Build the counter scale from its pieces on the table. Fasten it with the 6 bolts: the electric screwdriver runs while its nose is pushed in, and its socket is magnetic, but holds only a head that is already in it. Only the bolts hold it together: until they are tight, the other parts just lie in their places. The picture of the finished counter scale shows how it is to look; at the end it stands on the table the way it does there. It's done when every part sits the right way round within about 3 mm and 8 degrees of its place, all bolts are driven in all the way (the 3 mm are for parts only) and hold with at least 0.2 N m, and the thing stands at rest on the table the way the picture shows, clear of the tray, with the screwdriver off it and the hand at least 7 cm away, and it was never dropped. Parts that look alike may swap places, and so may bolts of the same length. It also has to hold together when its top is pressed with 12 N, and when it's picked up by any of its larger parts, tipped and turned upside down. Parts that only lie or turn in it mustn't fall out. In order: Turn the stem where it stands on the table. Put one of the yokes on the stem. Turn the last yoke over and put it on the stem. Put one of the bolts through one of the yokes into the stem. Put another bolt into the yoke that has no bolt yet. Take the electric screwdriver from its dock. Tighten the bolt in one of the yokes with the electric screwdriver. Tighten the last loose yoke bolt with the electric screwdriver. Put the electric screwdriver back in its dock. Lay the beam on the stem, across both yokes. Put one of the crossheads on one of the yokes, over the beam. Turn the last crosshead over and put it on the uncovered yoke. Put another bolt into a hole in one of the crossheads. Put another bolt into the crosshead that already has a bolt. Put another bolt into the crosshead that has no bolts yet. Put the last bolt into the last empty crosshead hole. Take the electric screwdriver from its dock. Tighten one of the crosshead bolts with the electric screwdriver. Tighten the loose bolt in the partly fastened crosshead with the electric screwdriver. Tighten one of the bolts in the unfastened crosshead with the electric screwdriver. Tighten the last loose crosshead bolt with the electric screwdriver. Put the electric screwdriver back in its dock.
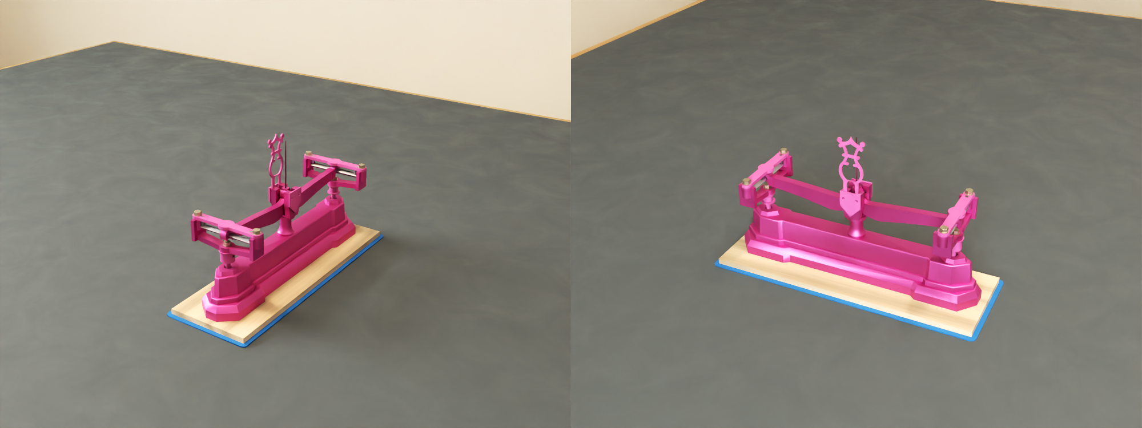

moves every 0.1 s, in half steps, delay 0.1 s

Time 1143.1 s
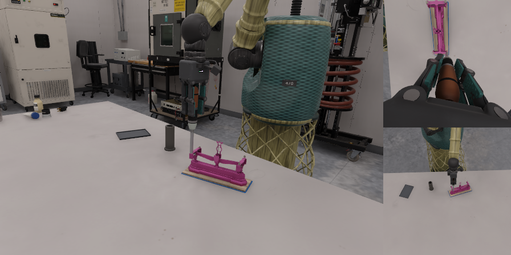C518 R499545443500600500429500429028e563401497

hold
hold
hold
hold
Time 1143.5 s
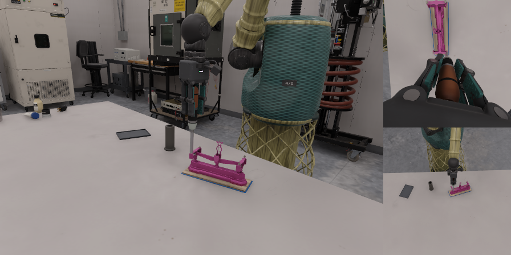C518 R499545443500600500429500429028e563401497

hold
hold
hold
hold
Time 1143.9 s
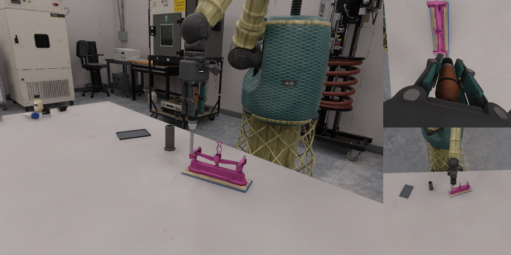C518 R499545443500600500429500429028e563401497

hold
hold
hold
hold
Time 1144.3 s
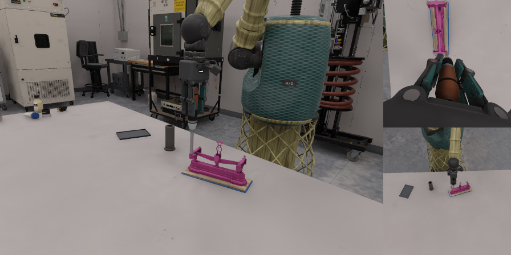C518 R499545443500600500429500429028e563401497

hold
hold
hold
hold
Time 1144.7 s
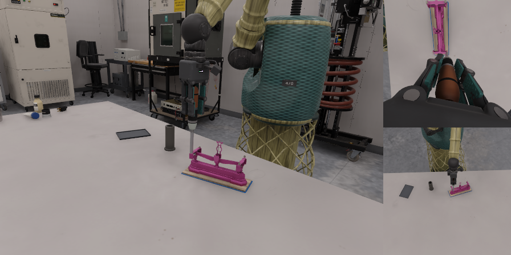C518 R499545443500600500429500429028e563401497

hold
hold
hold
hold
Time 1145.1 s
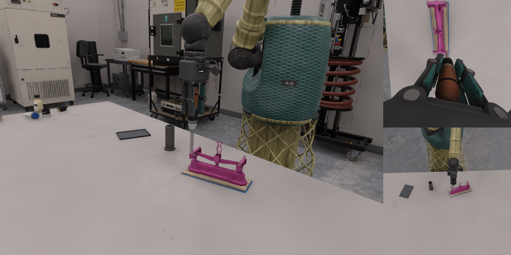C518 R499545443500600500429500429028e563401497

hold
hold
hold
hold
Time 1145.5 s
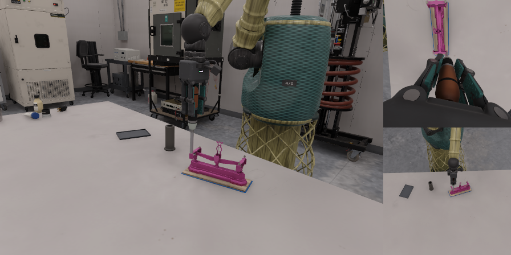C518 R499545443500600500429500429028e563401497

hold
hold
hold
hold
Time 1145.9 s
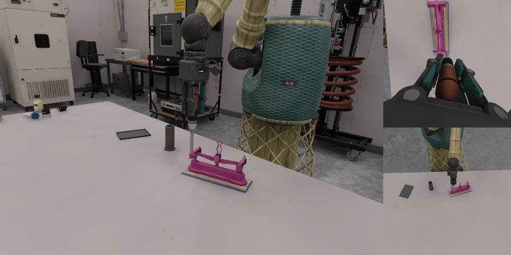C518 R499545443500600500429500429028e563401497

hold
hold
hold
hold
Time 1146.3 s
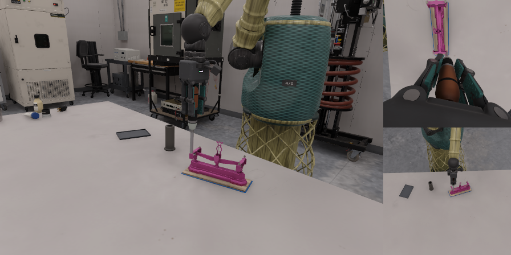C518 R499545443500600500429500429028e563401497

hold
hold
hold
hold
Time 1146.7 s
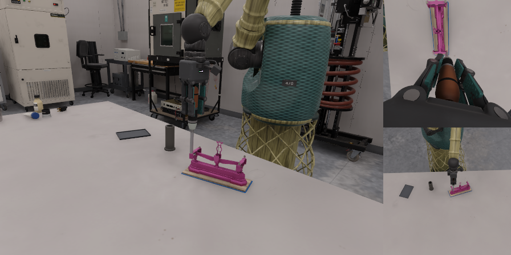C518 R499545443500600500429500429028e563401497

hold
hold
hold
hold
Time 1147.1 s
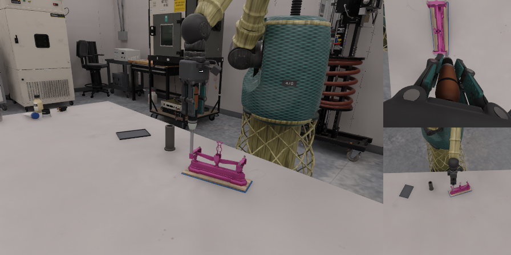C518 R499545443500600500429500429028e563401497

hold
hold
hold
hold
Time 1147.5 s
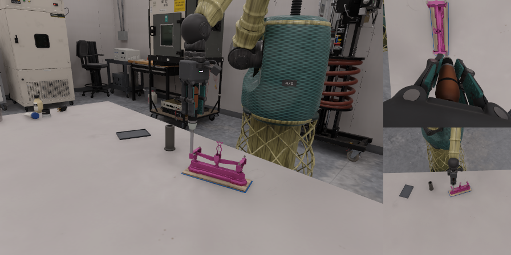C518 R499545443500600500429500429028e563401497

hold
hold
hold
hold
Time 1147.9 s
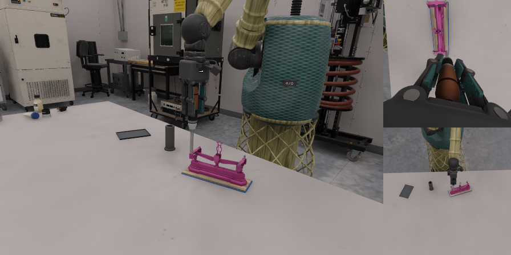C518 R499545443500600500429500429028e563401497

hold
hold
hold
hold
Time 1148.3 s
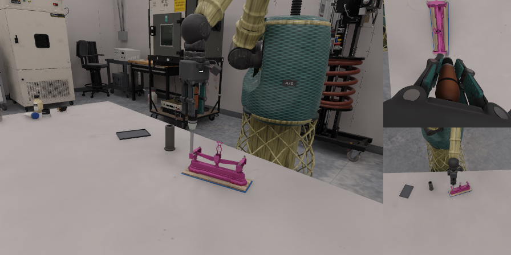C518 R499545443500600500429500429028e563401497

hold
hold
hold
hold
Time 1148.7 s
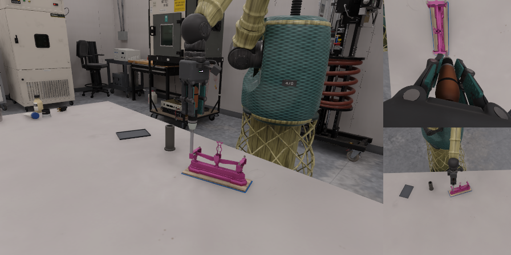C518 R499545443500600500429500429028e563401497

hold
hold
hold
R500502500
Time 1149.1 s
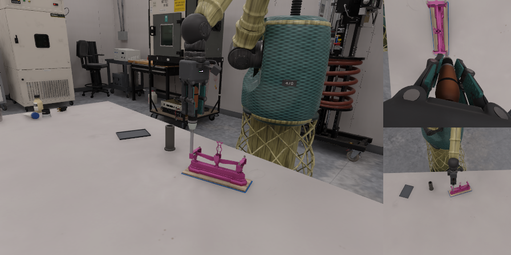C518 R499545443500600500429500429028e563401497

R500498500
R500494500
R502490500
R502482500
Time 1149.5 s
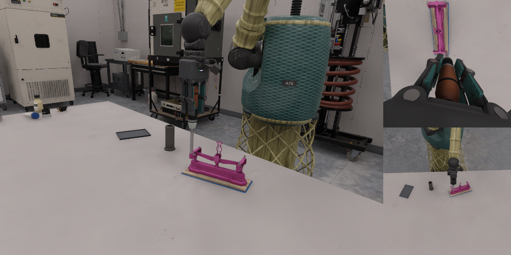C518 R499544443500600500429500429028e564401498

R511474493498500500500
R525474485496500499500e515488517
R543482475494498500500
R563488463491498498500e519490518
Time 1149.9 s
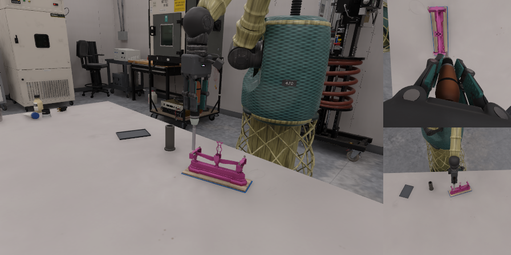C518 R503540440500600498429499429028e568399501

R580492457493500498500e512488522
R590492457e513490517
R593496460502500500500e511494512
R591498460504502499500e501496506
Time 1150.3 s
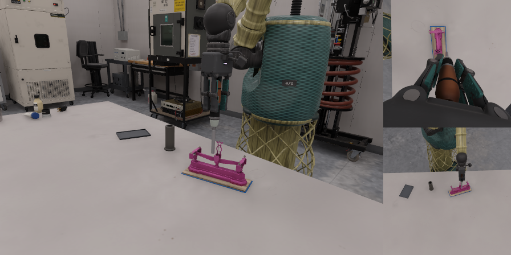C518 R521538431501600495430497429028e572397504

R579500463506502499500e494500501
R559502473506500500500e491502496
R539504482e488502493
R518506491
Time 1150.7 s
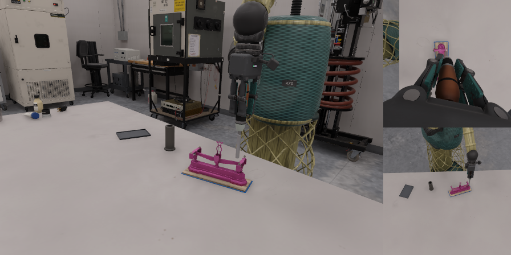C518 R536539424500600499429499429028e572398503

R505504497
R500500500
R498498500
hold
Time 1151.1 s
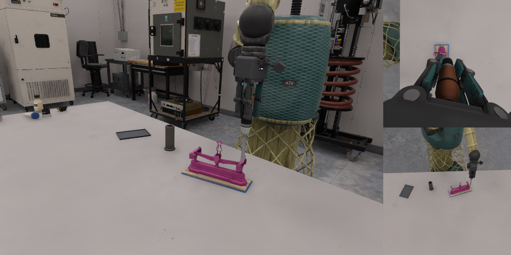C518 R538540423500600499429499429028e571398503

hold
R500498500502500500500
hold
hold
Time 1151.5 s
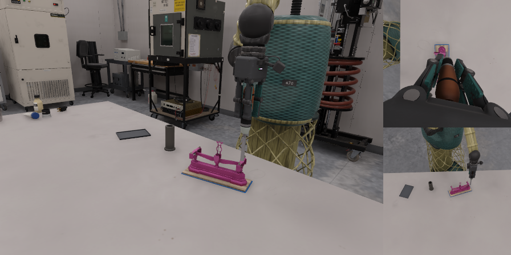C518 R538540423500600500429500429028e571398502

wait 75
R499500502
R497502503e510504498
R495504503
R493506504
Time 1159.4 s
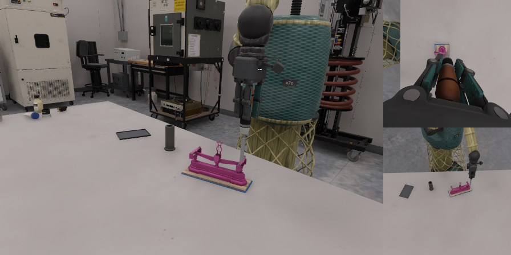C518 R537541424500600500429500430028e572399502

R495504503
R498502500
R500502500
R500502500
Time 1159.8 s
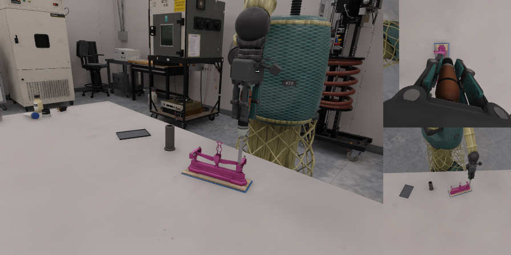C518 R536542424500600500429500429028e571399501

R500502500
hold
R500500500498490500500
R500500500498478500500e494500501
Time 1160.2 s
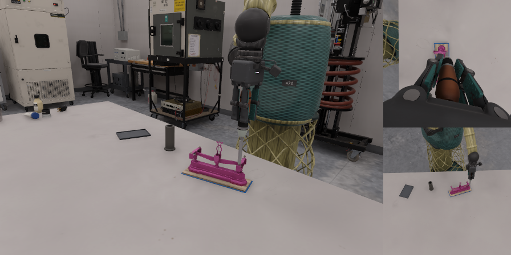C518 R536543424500600500430500429028e570399501

R500500502500462500500e506502499
R500500500500446502500e506502499
R500500500500436502500e508502498
R498498500500434500500e502500500
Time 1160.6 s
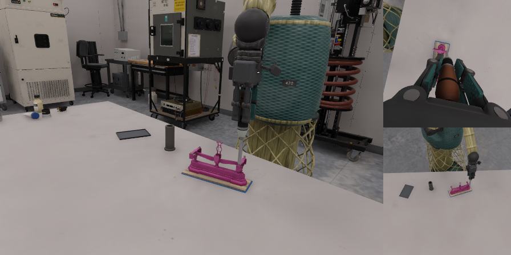C518 R536543424500600500458500409028e571400500

R498496500498434500500e500498502
R500498502498432500500e497498503
R500498500498436500500e500500502
R500498500498444500500e508502500
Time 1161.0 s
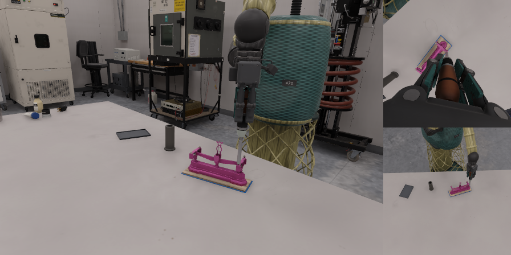C518 R536543424501600500508499400028e571399501

R500498500498458500500
R500498500498472500500
R500500500498484500500
hold
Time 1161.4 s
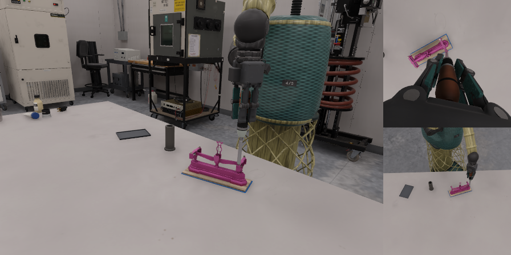C518 R535543424501600500536499407028e569399501

hold
hold
R500500500
hold
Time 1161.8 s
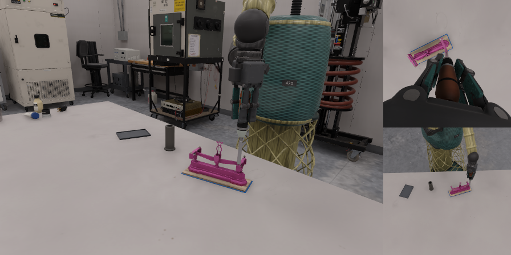C518 R536543424501600499537499407028e569399501

hold
hold
hold
hold
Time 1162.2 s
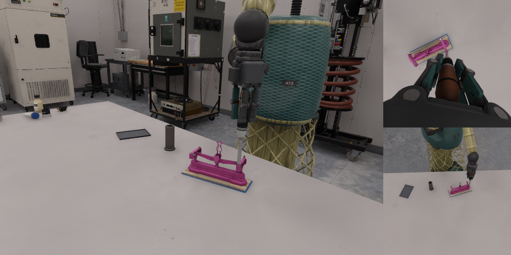C518 R535543424501600499537499407028e569399501

hold
hold
hold
hold
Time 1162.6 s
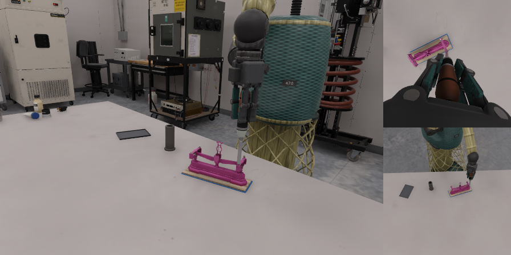C518 R535543424501600499537499407028e569399501

hold
hold
hold
hold
